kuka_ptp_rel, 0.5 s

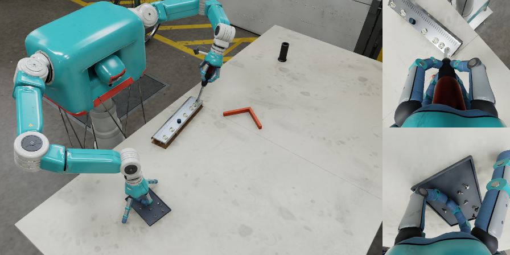R joints 67 53 -79 92 -104 68 -134, 505 -256 2, 10 2 -99, 98 15 10, 2, tips 0 -7 110, 96 0 108, 0 9 111, -96 0 109. L joints 38 84 -34 118 -70 79 -140, 358 320 150, -10 -41 -91, -99 3 10, 22, tips 0 18 120, 18 0 120, 0 -17 119, -18 0 120. Torso joints 396. Base. Camera 1098 -713 1091, -45 56 -70, 78 63 0

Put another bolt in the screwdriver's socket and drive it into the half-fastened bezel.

R: PTP_REL {A1 1.40, A2 -2.30, A3 -0.97, A4 -4.64, A5 5.30, A6 3.00, A7 -17.70}
R: GRIP(9.9)
R: SET_thumb({thumb_x 0.0, thumb_y -1.3, thumb_z 0.6})
L: PTP_REL {A1 4.64, A2 -0.14, A3 1.30, A4 -2.41, A5 4.56, A6 3.90, A7 0.86}
L: GRIP(7.2)
